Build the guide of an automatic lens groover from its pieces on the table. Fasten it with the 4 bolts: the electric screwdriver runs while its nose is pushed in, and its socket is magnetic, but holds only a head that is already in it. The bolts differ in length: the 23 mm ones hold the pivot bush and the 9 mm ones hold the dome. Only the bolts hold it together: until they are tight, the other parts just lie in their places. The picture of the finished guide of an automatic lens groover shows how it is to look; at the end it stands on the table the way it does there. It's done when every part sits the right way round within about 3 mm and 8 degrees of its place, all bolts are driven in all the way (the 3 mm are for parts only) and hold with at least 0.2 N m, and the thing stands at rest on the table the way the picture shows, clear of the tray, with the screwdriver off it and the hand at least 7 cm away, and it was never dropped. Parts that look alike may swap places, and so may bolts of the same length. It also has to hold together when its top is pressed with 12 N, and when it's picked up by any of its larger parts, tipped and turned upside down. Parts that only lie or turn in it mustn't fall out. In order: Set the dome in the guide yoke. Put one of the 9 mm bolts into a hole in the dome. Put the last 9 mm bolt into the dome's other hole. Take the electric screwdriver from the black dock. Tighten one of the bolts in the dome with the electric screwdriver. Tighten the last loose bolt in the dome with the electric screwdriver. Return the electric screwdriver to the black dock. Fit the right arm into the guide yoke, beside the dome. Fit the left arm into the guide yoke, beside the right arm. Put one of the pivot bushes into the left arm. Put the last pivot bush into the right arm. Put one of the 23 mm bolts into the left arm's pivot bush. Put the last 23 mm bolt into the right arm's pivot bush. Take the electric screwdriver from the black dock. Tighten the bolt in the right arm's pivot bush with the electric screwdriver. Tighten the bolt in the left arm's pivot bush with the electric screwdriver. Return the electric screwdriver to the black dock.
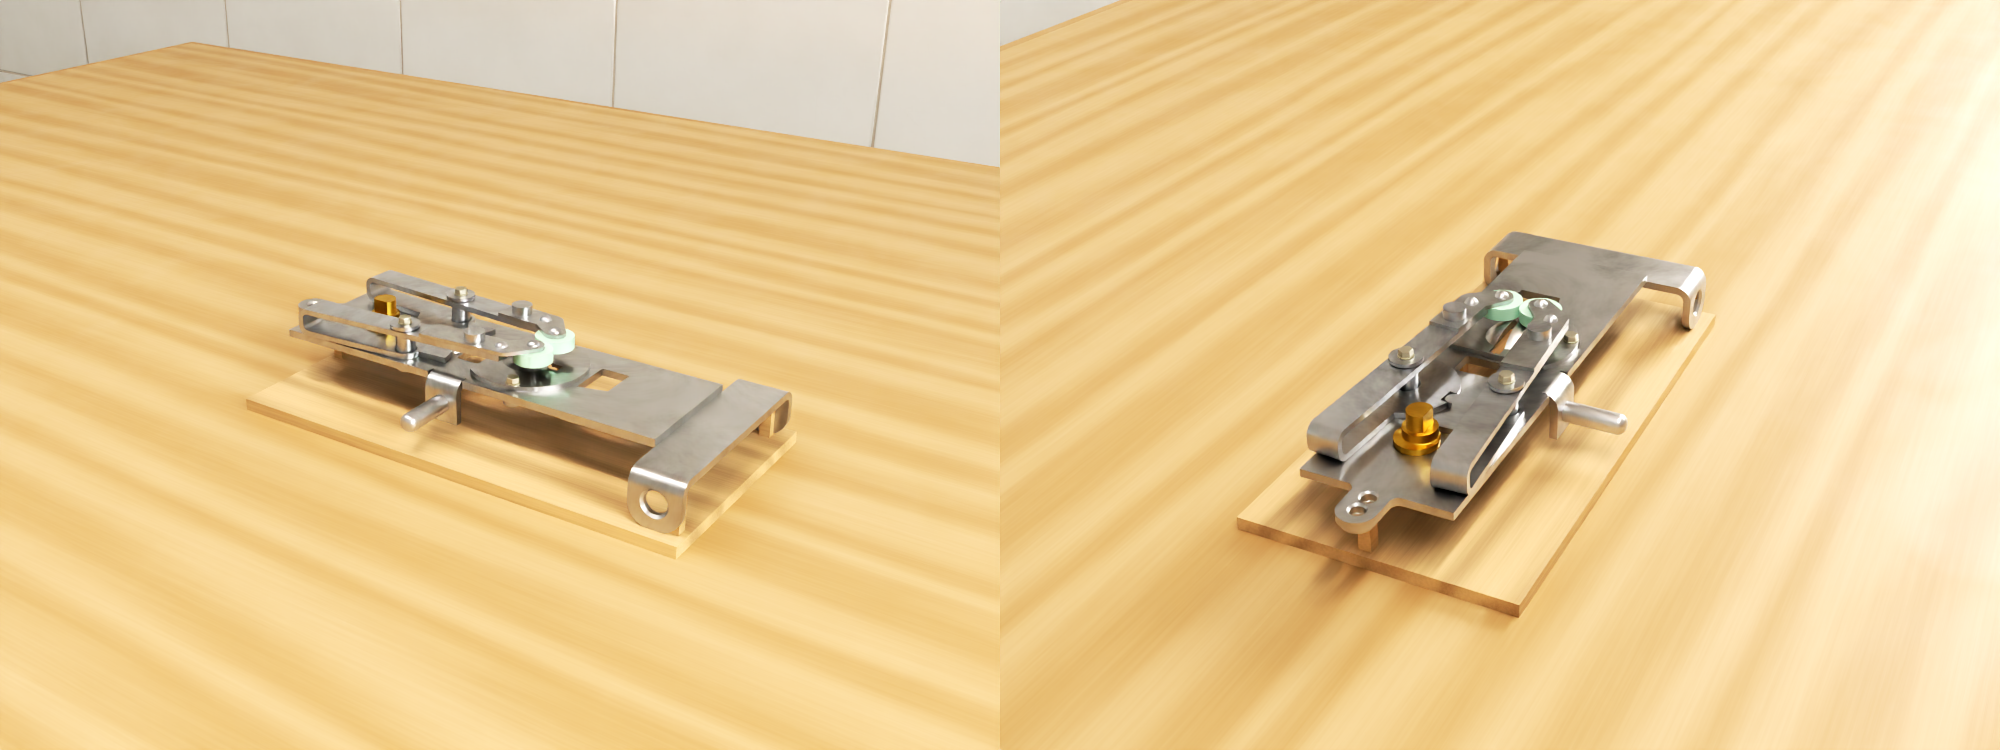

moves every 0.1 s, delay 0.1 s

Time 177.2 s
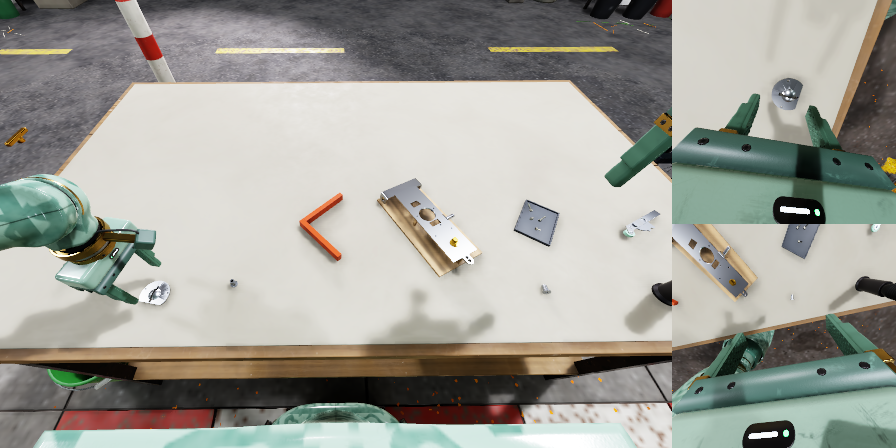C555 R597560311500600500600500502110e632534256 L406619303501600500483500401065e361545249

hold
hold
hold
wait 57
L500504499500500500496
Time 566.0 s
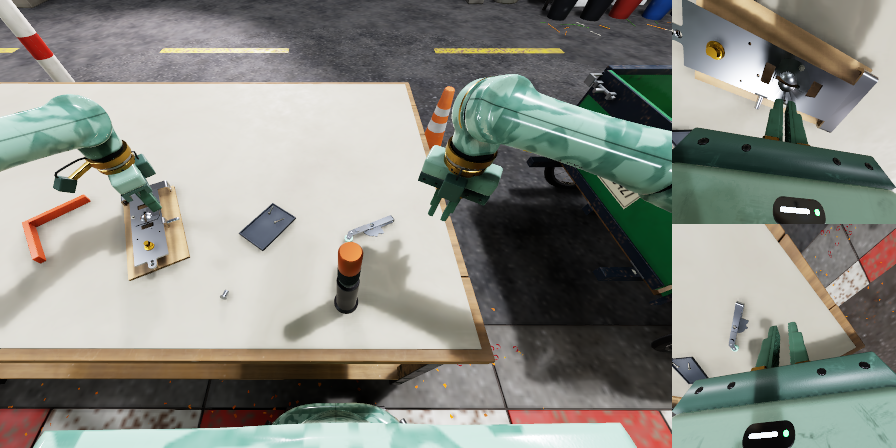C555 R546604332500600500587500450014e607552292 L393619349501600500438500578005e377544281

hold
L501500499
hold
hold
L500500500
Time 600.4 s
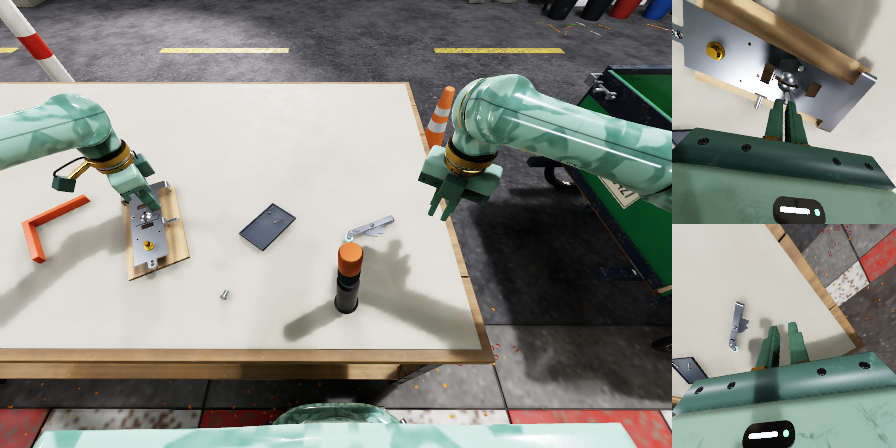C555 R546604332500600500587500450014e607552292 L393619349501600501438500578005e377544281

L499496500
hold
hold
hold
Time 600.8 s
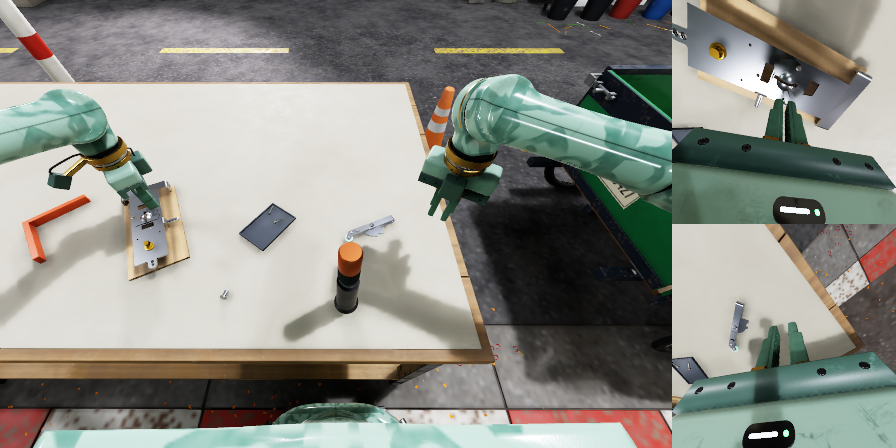C555 R546604332500600500587500450014e607552292 L392617349501600501438500578005e377542281

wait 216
L500500499
hold
L501501498501500499500
L501502499
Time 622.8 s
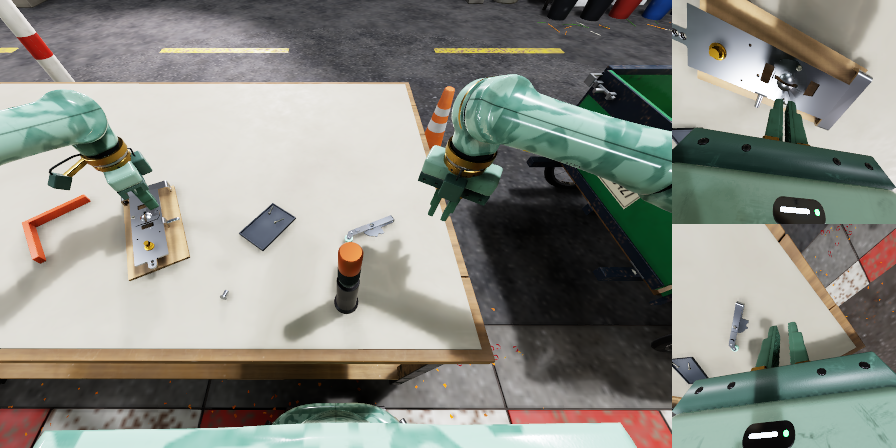C555 R546604332500600500587500450014e607552292 L392618349501600501438500578005e376542280

L500502499
hold
hold
hold
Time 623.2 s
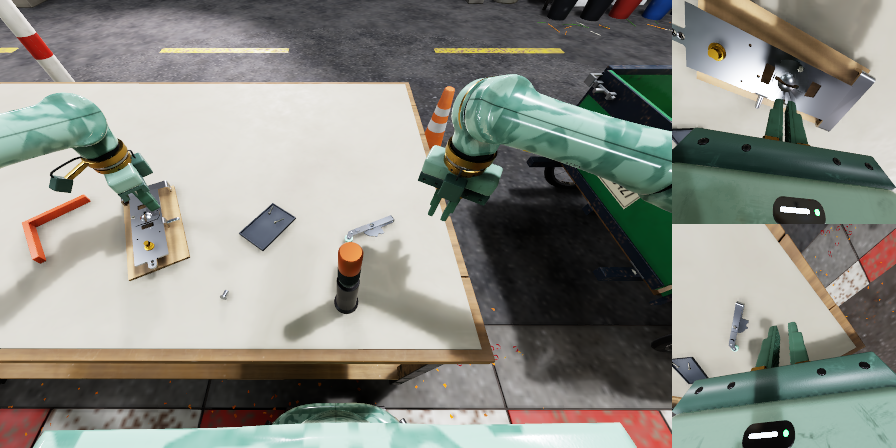C555 R546604332500600500587500450014e607552292 L393618349502600501438500578005e376543280

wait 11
L500500500499500500500
L500501500
hold
L500501499
hold
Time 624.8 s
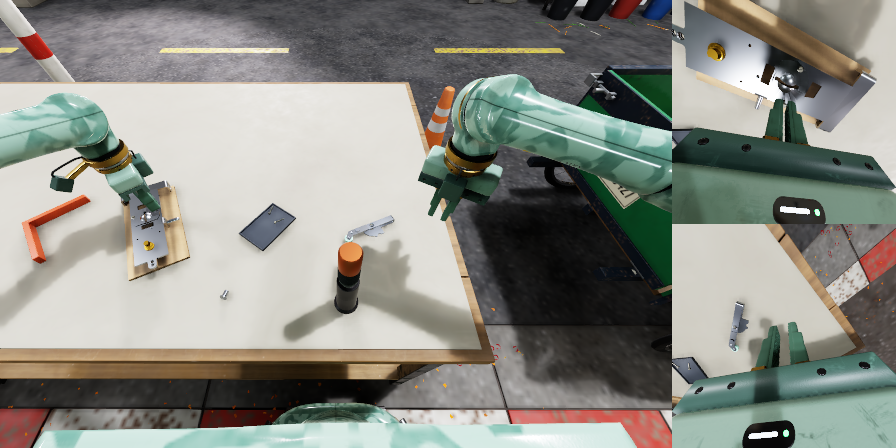C555 R546604332500600500587500450014e607552292 L392619349502600500438501578005e377543281

L500500499
L501500499
hold
L500500500
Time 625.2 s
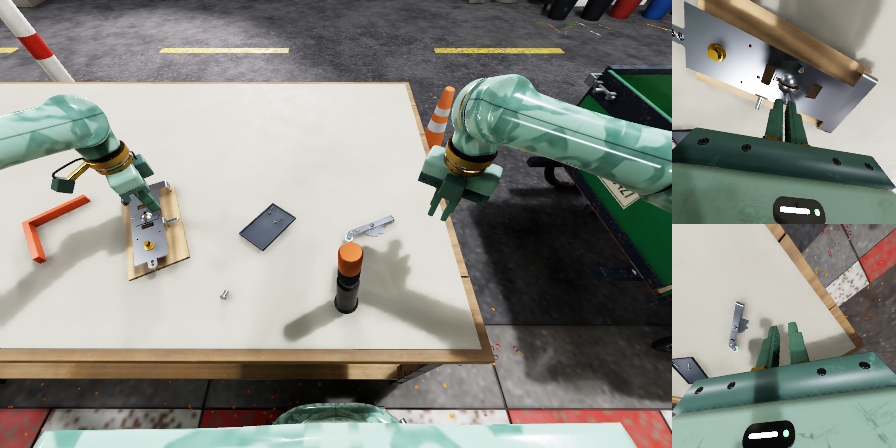C555 R546604332500600500587500450014e607552292 L393619348502600500438501578005e377543281

L500501501
hold
L500500500
L499500499
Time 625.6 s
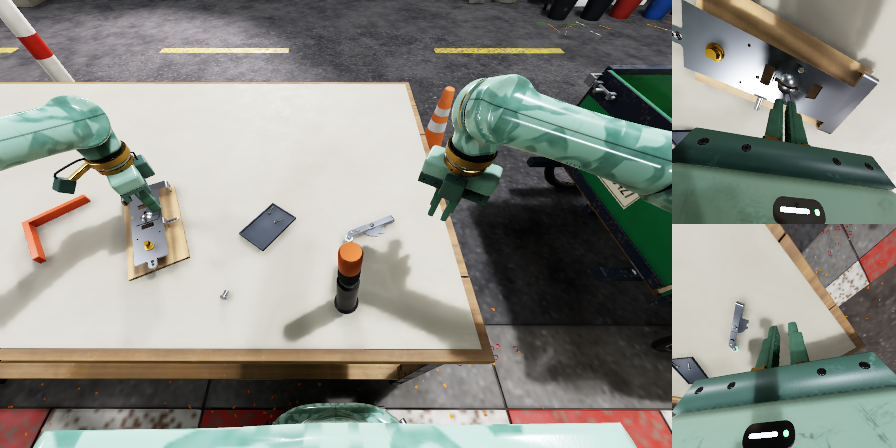C555 R546604332500600500587500450014e607552292 L393620349501600500438501578005e377543281

hold
L500500499
L501500499
L501501499
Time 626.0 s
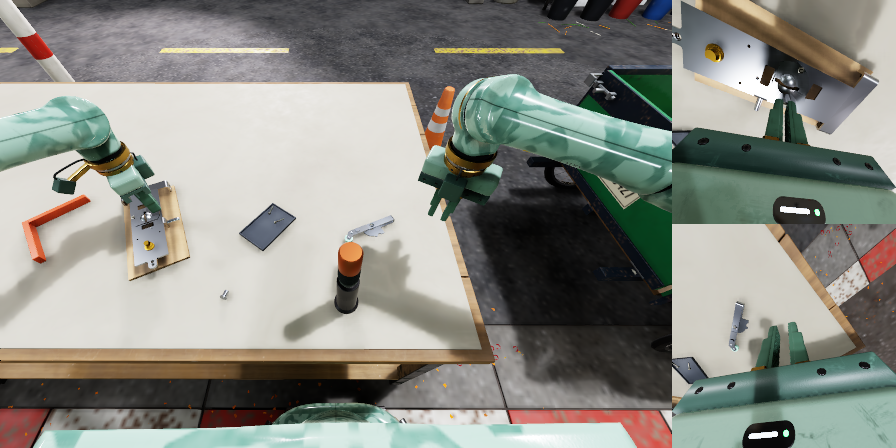C555 R546604332500600500587500450014e607552292 L393620349502600500438501578005e377543281

hold
L500500500
L500500500
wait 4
Le500509498
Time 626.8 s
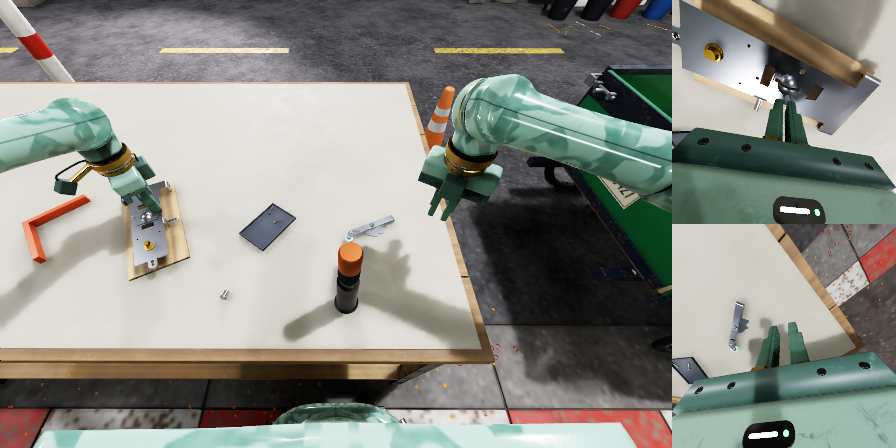C555 R546604332500600500587500450014e607552292 L393621349502600500438501578005e377544281

hold
hold
hold
L500500500
L500501500
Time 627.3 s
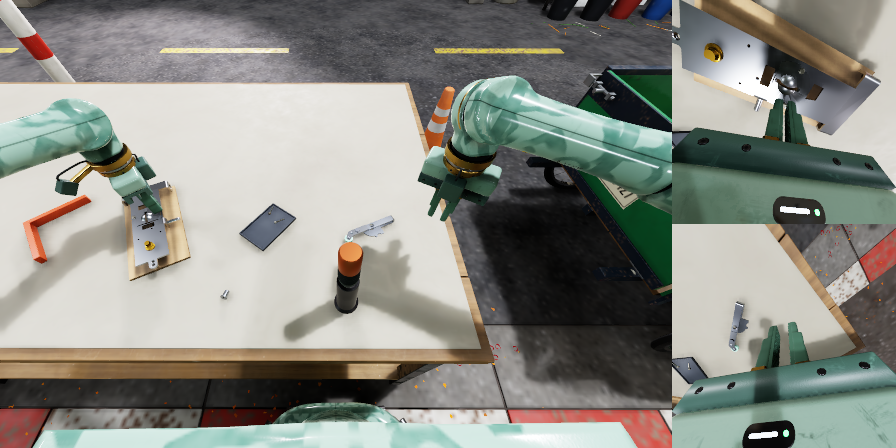C555 R546604332500600500587500450014e606552292 L393621349502600500438501578005e377546280

L500501500
L500502500
R500500500
L500501499
hold
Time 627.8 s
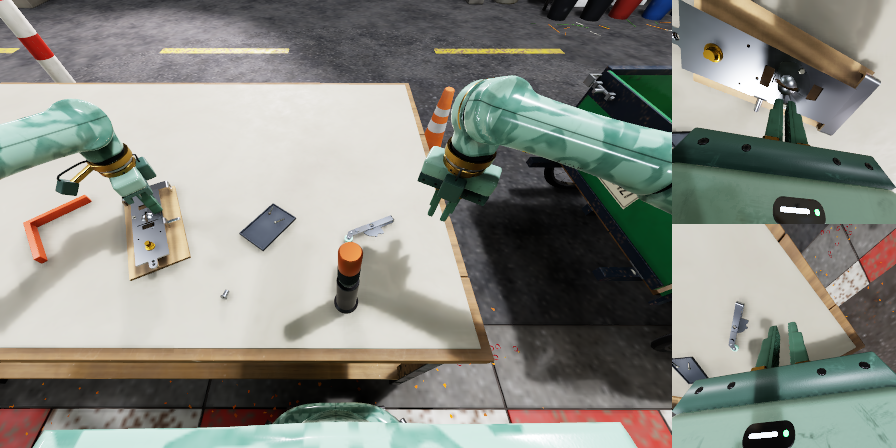C555 R546604332500600500587500450014e606552292 L392621349501600500438501578005e377546281

L500502499
hold
L501502500
hold
hold
L500501500500500500500
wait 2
L500502500
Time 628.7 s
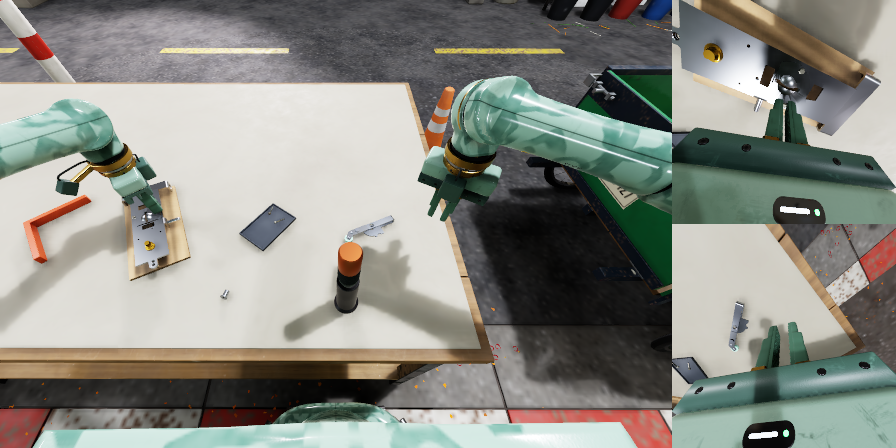C555 R546604332500600500587500450014e606552292 L393621349501600500438501578005e377546281

L500502500500508500500
L500501500500527500500
L500502500500543500500
L500502499500550500500
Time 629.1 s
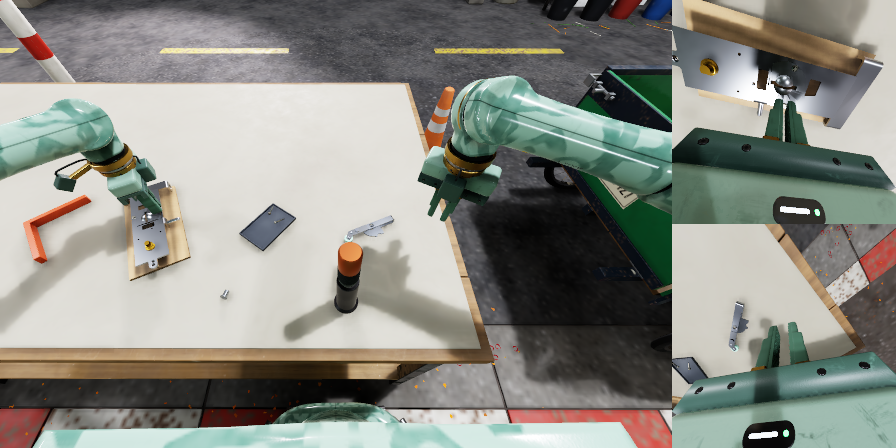C555 R546604332500600500587500450014e606552292 L393621349501600500460501592005e377547281

L500501499500552500500
L500501500500551499500
L500501500499551499500
L500502500500552500500
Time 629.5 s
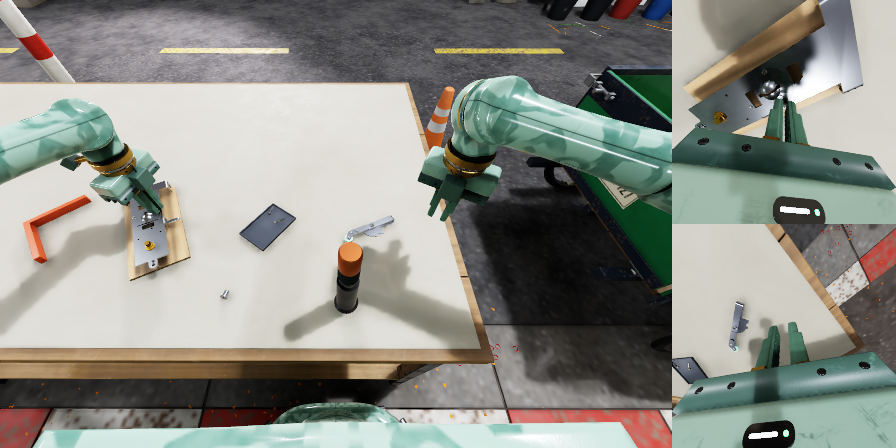C555 R546604332500600500587500450014e606552292 L393621349501600499534501594005e377549280

L500502500500552500500
L500502500500551499500
L500502500500551499500
L500502500500552500500
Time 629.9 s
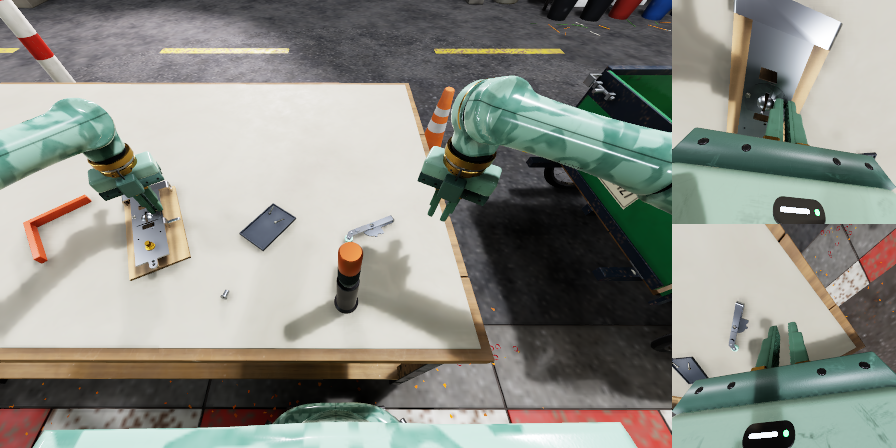C555 R546604332500600500587500450014e606552292 L392621349500600498589500545005e378551280

L500502500500551500500
L500503500500552500500
L500502500500552500500
L500502500500552500500
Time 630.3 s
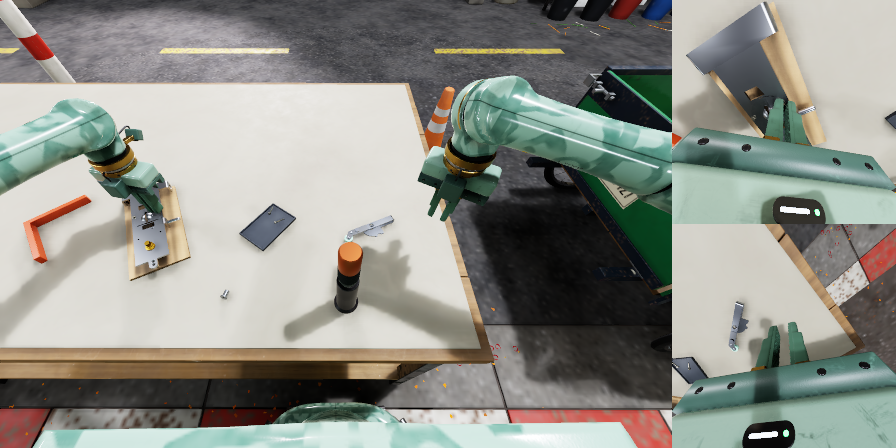C555 R546604332500600500587500450014e606552292 L392621349499600499592501462005e378554280

L500502500499551499500
L500502500499551499500
L500502500500551500500
L500503500501551500500
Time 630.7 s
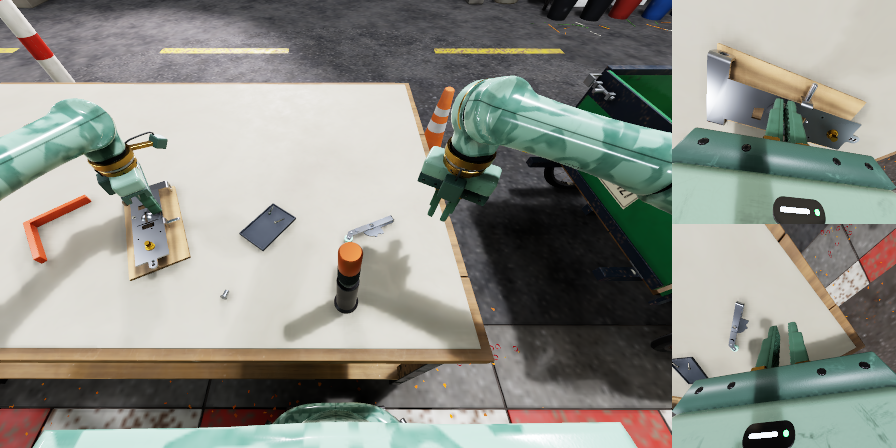C555 R546604332500600500587500450014e606552292 L392621349499600499549499413005e378555279

L500503501500552500500
L500503501499552500500
L501503500500552500500
L501503500500551499500
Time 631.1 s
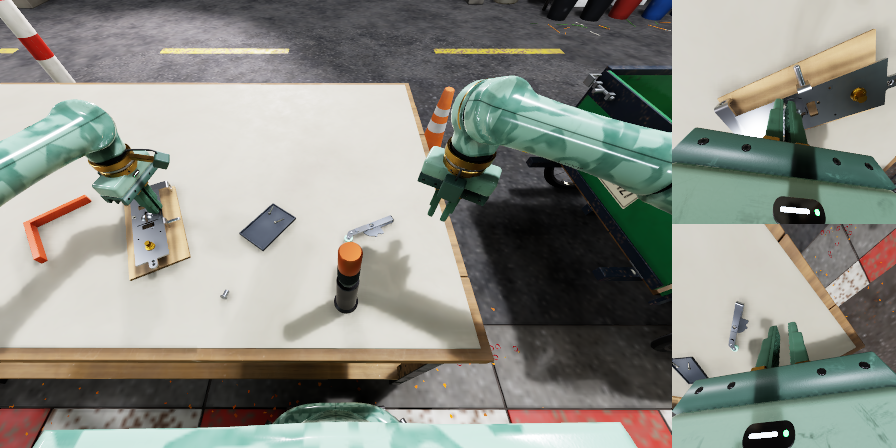C555 R546604332500600500587500450014e606552292 L392621349499600500476499403005e378557279

L501503500500551499500
L501503500500551500500
L501503500500552500500
L501504500500552499500
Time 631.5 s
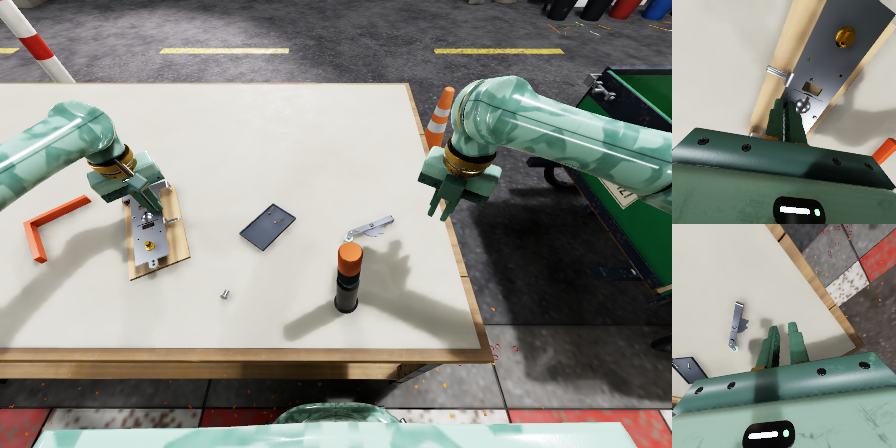C555 R546604332500600500587500450014e606552292 L392621349499600501411500454005e378560278

L501504500500551499500
L501504500500551500500
L501504500499552500500
L501504500499552499500
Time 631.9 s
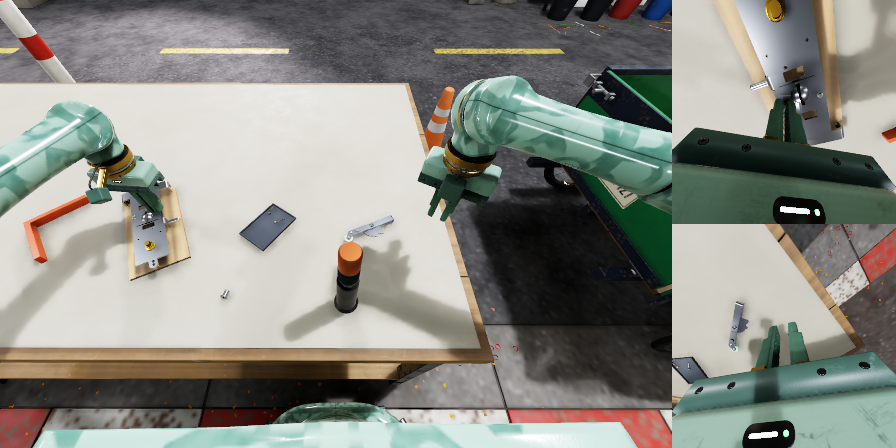C555 R546604332500600500587500450014e606552292 L392621349500600501404500528005e379561278

L501504500500544499500
L501504500500525499500
L501504500500508500500
hold
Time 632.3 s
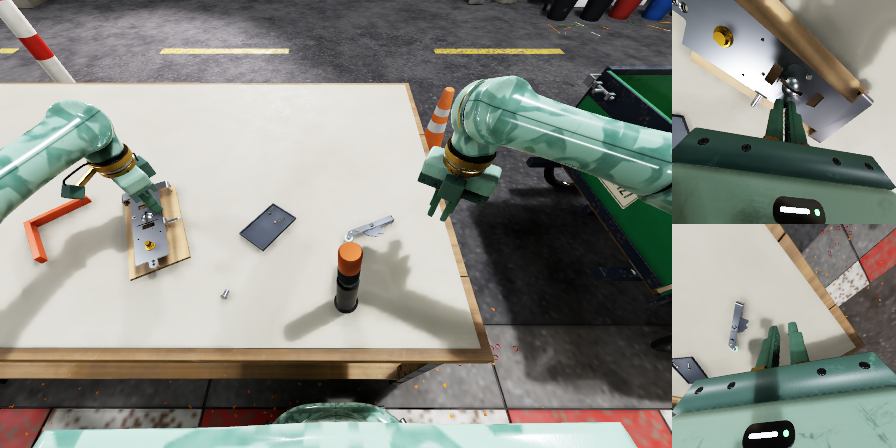C555 R546604332500600500587500450014e606552292 L392621349501600500423500564005e379562278

hold
Le504514498
hold
hold
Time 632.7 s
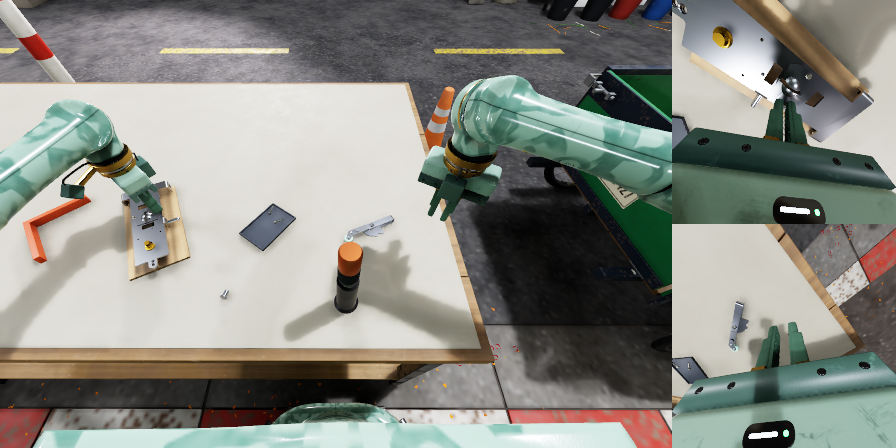C555 R546604332500600500587500450014e606552292 L392621349500600500423500564005e380565277

L501504500500500499514
L501503500500500499506
L500500500
hold
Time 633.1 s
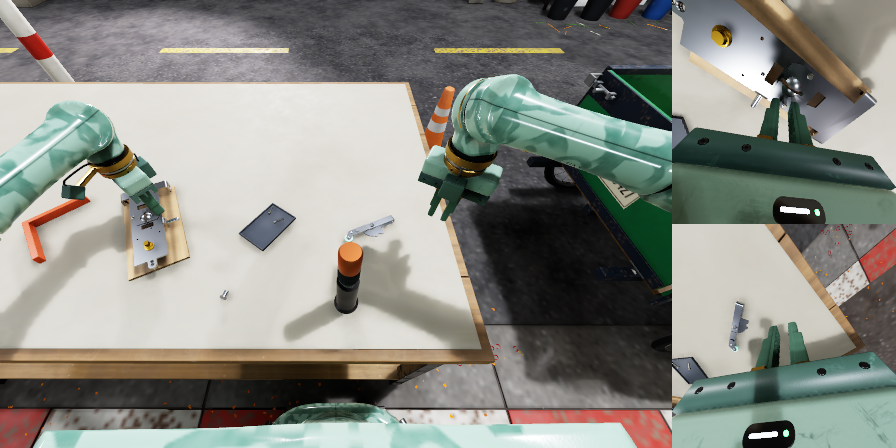C555 R546604332500600500587500450014e607552291 L393622349501600500423501564011e380565277

hold
hold
hold
hold
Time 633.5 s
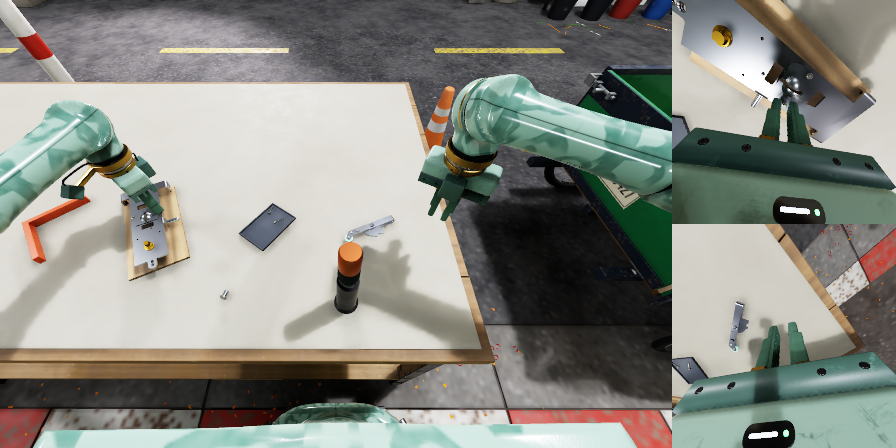C555 R546604332500600500587500450014e607552292 L393621349501600500423501564011e380565277

hold
hold
hold
hold
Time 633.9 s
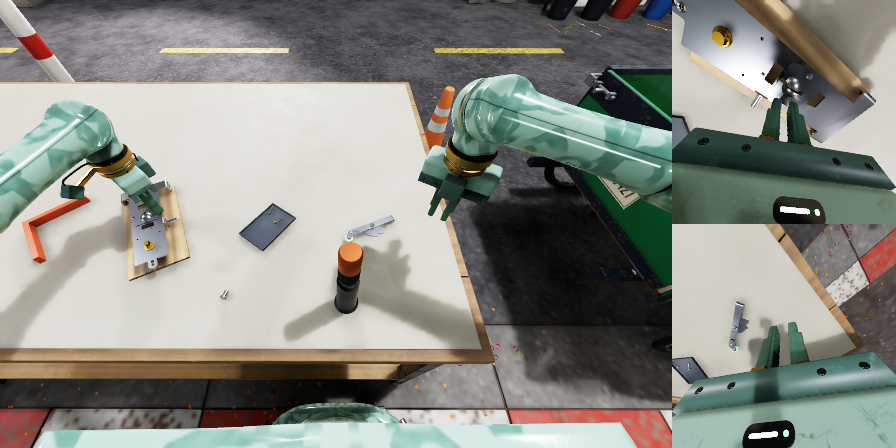C555 R546604332500600500587500450014e607552292 L393621349501600500423501564011e380565277

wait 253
L500497499
L500486498
L503476496500501500503
L514476492500505500500
L526480488500510500504
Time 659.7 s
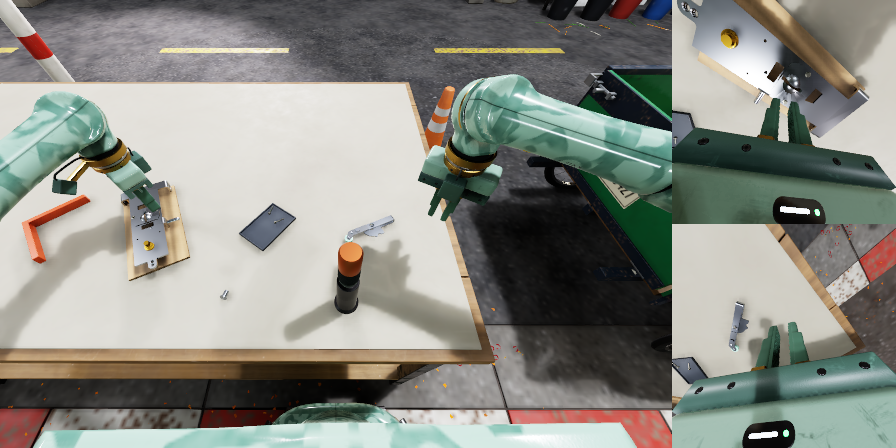C555 R546604332500600500587500450014e607552292 L393616348501600500423501564014e379563276

L534483484500513500500
L539484481500515500505
L541485479499516500500
L543484479499516500504
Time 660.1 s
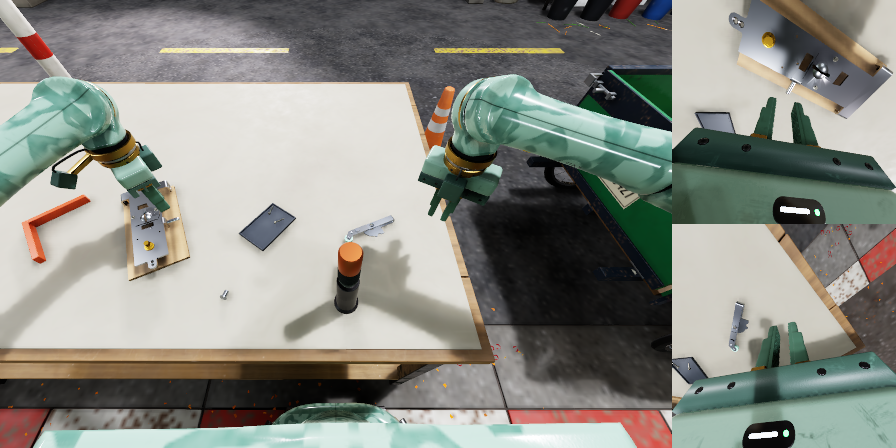C555 R546604332500600499587500450014e607552292 L406609342501600501436500577023e377561275

L544484482499515500500
L544483483499515500504
L543484481499515500500
L543484480500516500504
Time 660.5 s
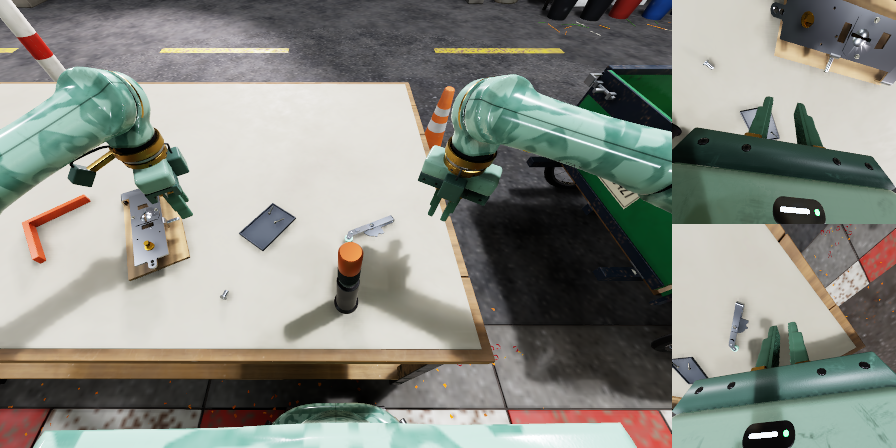C555 R546604332500600499587500450014e606552292 L425602334500600500455500589031e379559279

L543484480500516499500
L542485482499515499504
L543484481499515500500
L544483481500515500505
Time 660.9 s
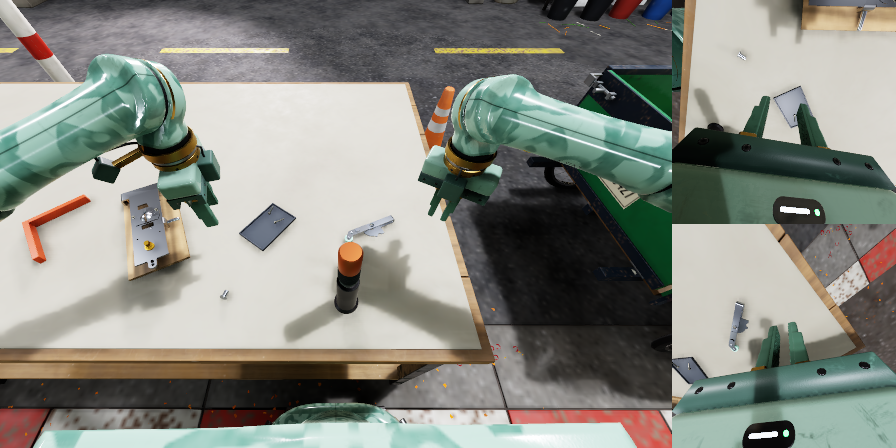C555 R546604332500600500587500450014e607552292 L443595326500600500477500597039e384556285

L545483480500516500500
L544484479499516500504
L543485479499515500500
L542485479500515500504
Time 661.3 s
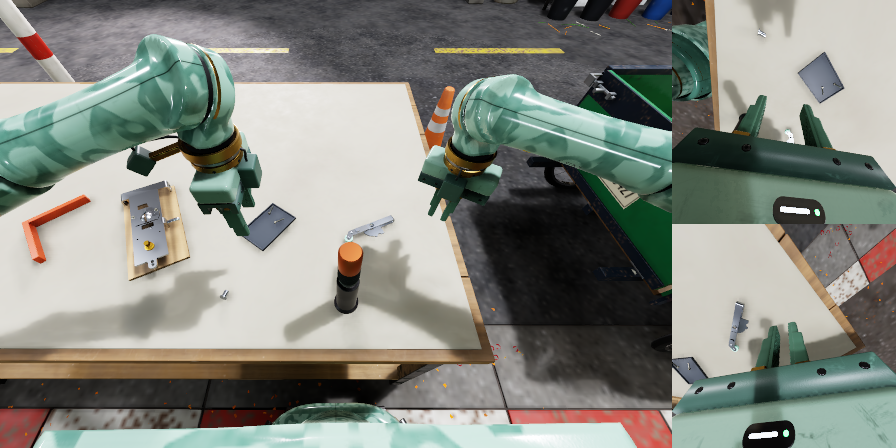C555 R546604332500600500587500450014e606552292 L462588317500600500499500600048e395551295

L541484480500515499500
L540484481500515499504
L540485481500515500500
L541486479499515500505
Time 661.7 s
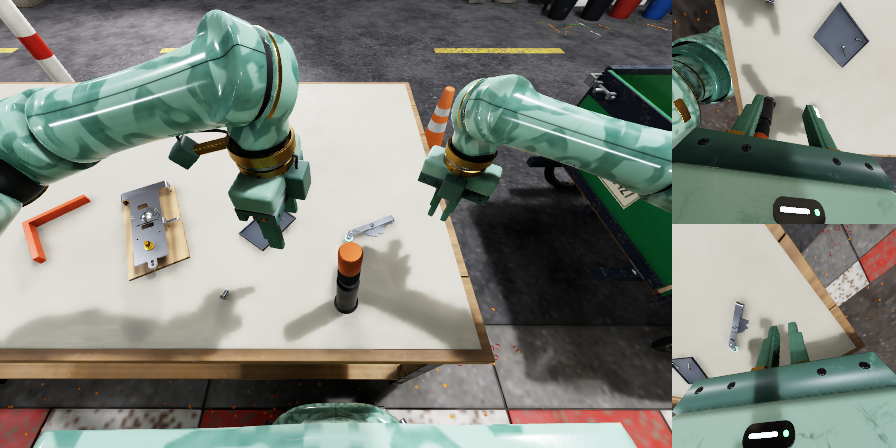C555 R546604332500600500587500450014e607552292 L482581308500600500525500597056e414544305

L542485478499515499500e543491510
L540486479500515499500
L531494483500511500500
L521501490500507500500
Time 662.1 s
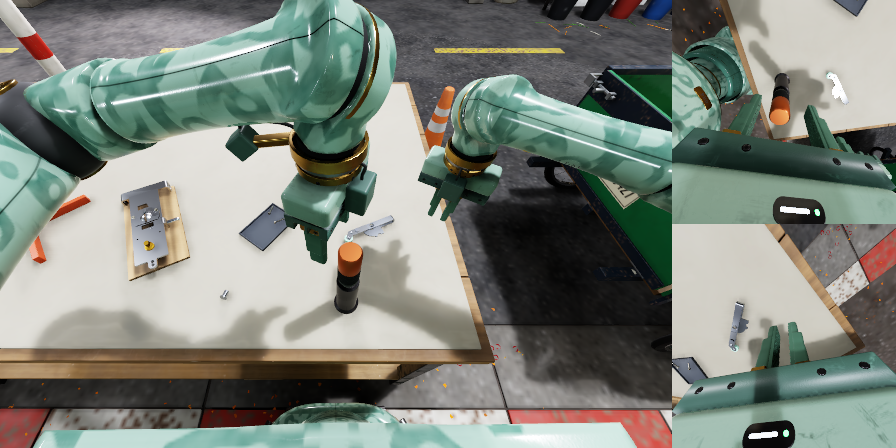C555 R546604332500600500587500450014e606552292 L499576299499600500545501589061e431540309

L509504496500504499500
L501503499500501499504
hold
hold
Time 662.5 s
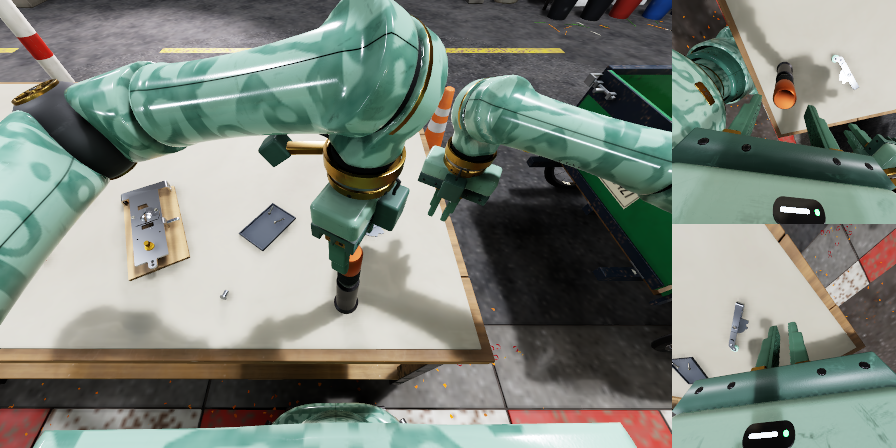C555 R546604332500600500587500450014e606552292 L502577298499600500549501587061e434541309

hold
L500500500500500500504
hold
hold
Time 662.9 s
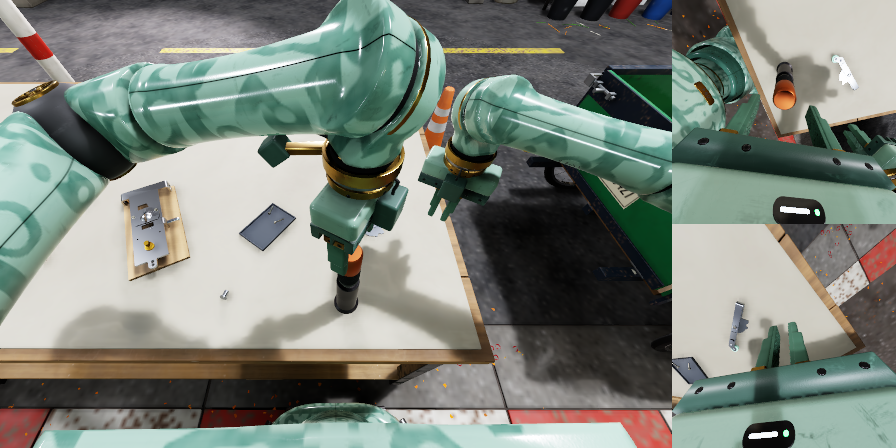C555 R546604332500600500587500450014e606552292 L502577298500600500549501587065e433541309

hold
hold
L500499499500500500503
hold
L500500499500500500495
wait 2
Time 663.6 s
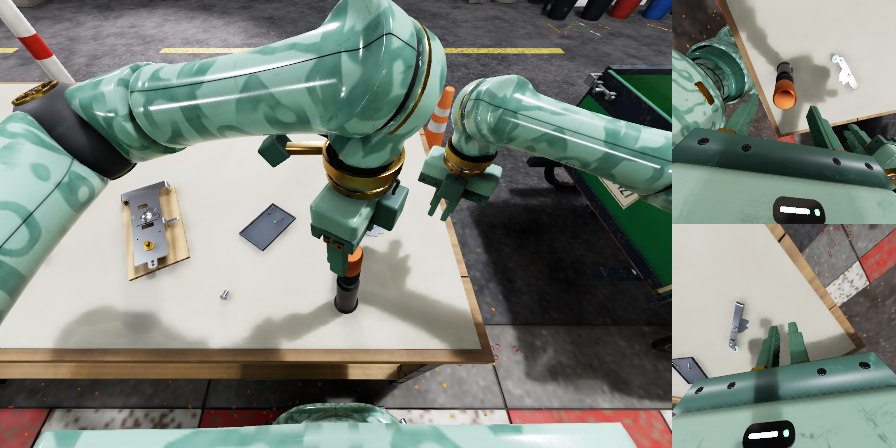C555 R546604332500600500587500450014e606552292 L502577298500600500549501587062e434541309

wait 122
L500500500500500500496
L499506500502500501500
L498515500503500503500
L497521501503500503500
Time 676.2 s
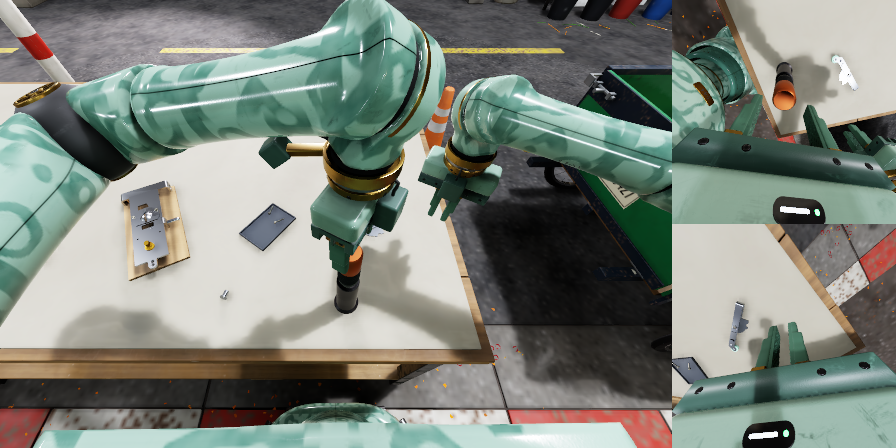C555 R546604332500600500587500450014e606552292 L502578298499600501549500587059e434542309

L498522501
L499523500e499525497
L499523499
L499523500
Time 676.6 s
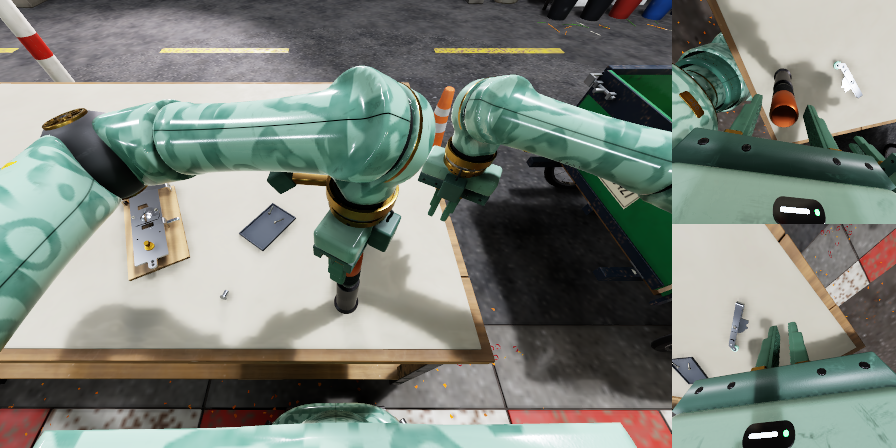C555 R546604332500600500587500450014e607552292 L501589298496600503549499587059e434552307

L498522501
L498516501
L499508500
L500502500
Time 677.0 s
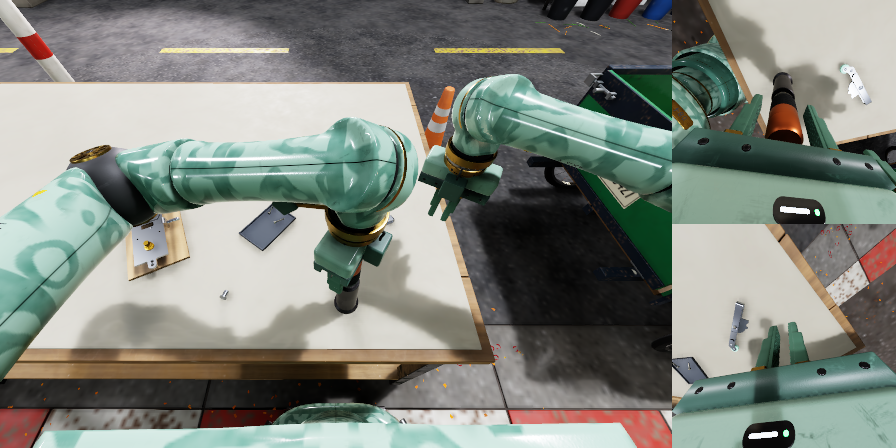C555 R546604332500600500587500450014e607552292 L501597299496600503549499587059e433559306

hold
L500499500500500500460
L500500500500500500460
L500500499500500500460
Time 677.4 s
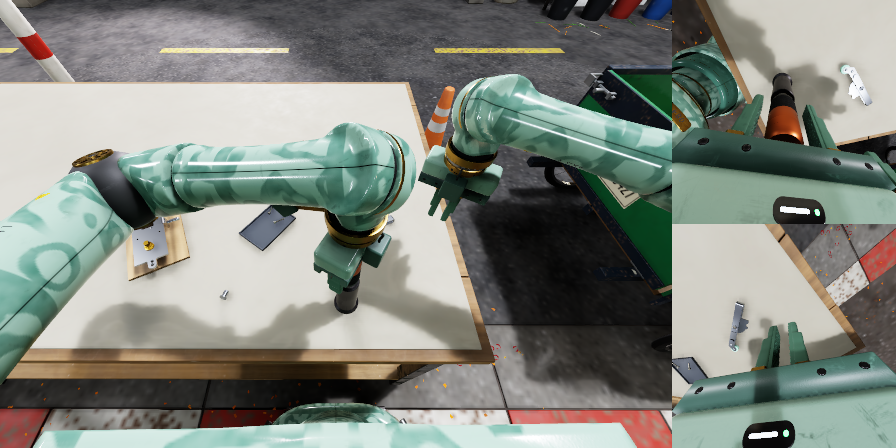C555 R546604332500600500587500450014e607552292 L501597299496600503549499587041e433559306

hold
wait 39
L500498500
L501495500
L501491500
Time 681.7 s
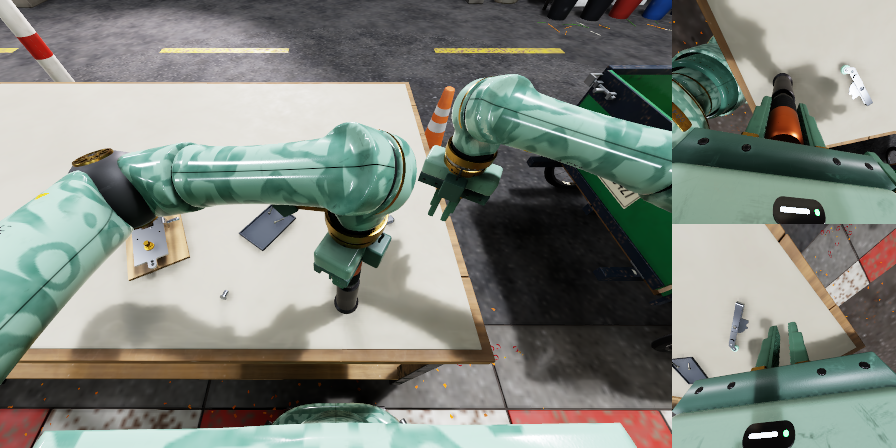C555 R546604332500600500587500450014e607552292 L501597299496600503549500587036e433558306

L500487499
L499480499
L499474499
L501470499
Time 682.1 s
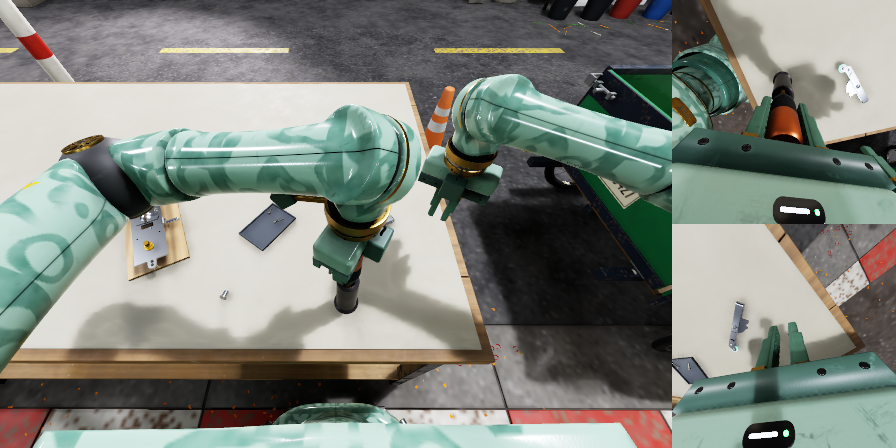C555 R546604332500600500587500450014e607552292 L501591299496600503549499587036e433551308

L502470499
L502469500
L501469500
L499471499e500479500
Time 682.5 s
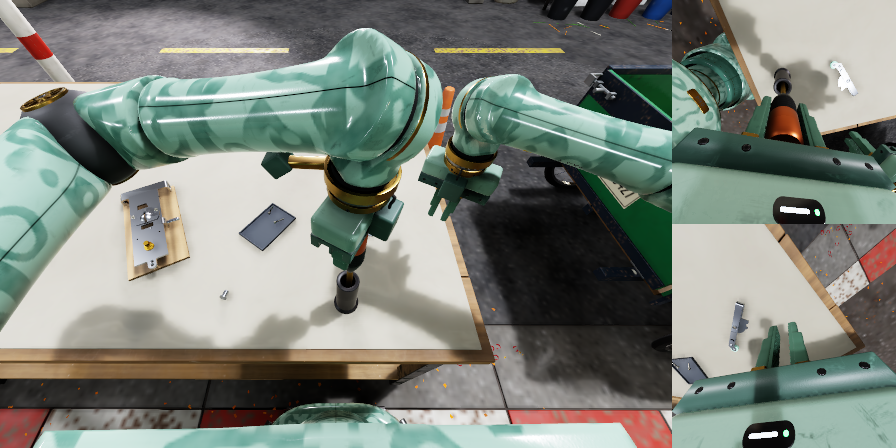C555 R546604332500600500587500450014e606552292 L501578298496600503549499587036e434538309

L497475500
L489481504500497500500
L477487509500491500500
L466493514500486499500
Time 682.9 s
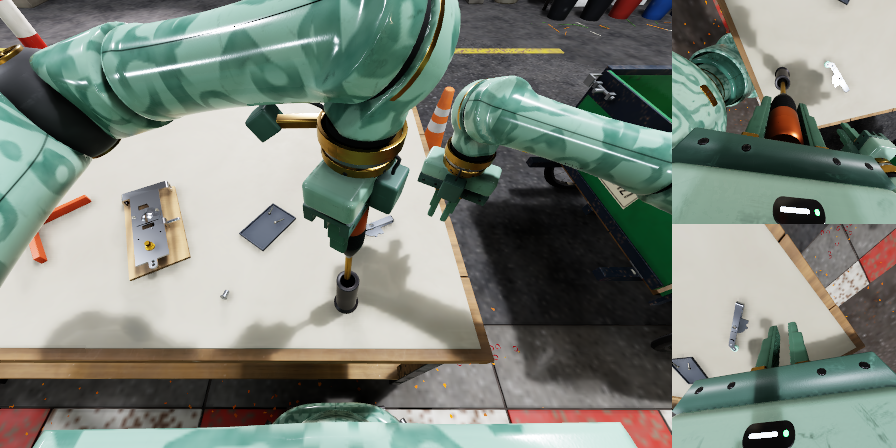C555 R546604332500600500587500450014e606552292 L498569300496600503546499589036e429532309

L459498517500484499500
L457502518500483500500
L458503518500483500500
L457503518500483500500
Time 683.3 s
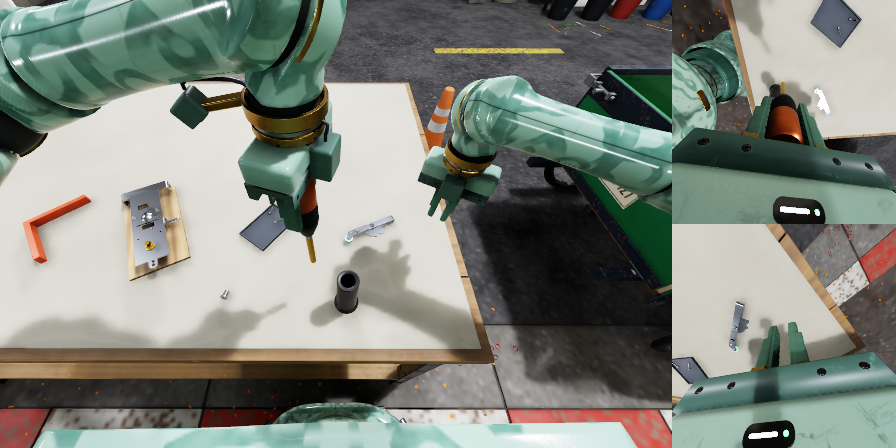C555 R546604332500600500587500450014e607552292 L481569307497600502524499597036e410533304

L456503517500483500500
L455502517500482500500
L455502518500482500500
L455503519500483500500
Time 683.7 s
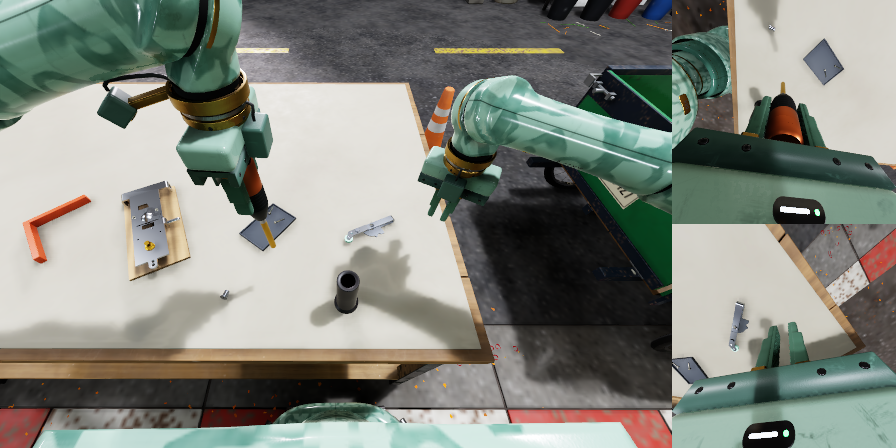C555 R546604332500600500587500450014e606552292 L462571315498600501498499600036e393534296

L456504519500483500500
L457504520501483500500
L458504520501483500500
L457504519500483500500
